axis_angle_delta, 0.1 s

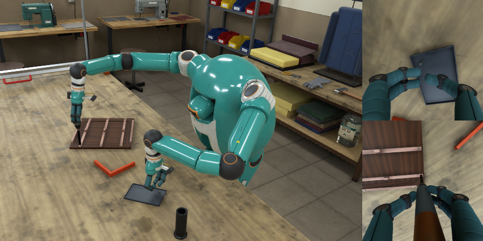R 598 -346 157, 11 0 -99, 49 87 5, 19, tips 0 -19 143, 12 16 145, -12 19 146. L 441 128 33, -8 -4 -100, 90 42 -9, 6, tips 0 12 129, 12 -11 130, -12 -11 131. Base. Camera 951 1044 890, -49 -73 -47, -84 54 5

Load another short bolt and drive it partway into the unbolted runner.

right position: 0.0 0.2 0.1; rotation: 0.24 -0.97 -0.07 0.1; gripper: 0.4; thumb: 0.0 2.6 -1.3; index: 0.0 -2.2 -1.0; middle: 0.0 -2.4 -1.1
left position: 0.0 0.0 0.0; gripper: 0.6; thumb: 0.0 0.0 0.0; index: 0.0 0.0 0.0; middle: 0.0 0.0 0.0
base: 0.0 0.0 0.0
